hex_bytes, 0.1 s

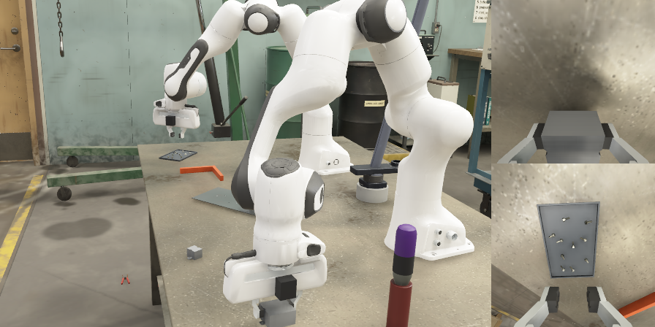R -270 491 2137, 1 100 0, 90 -1 -44, 30. L 64 546 919, 0 100 0, 92 0 38, 53. Camera 1346, 0 27 96, 100 -1 0

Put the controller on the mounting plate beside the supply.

8008008008008008009E788781E7387F98038AE751
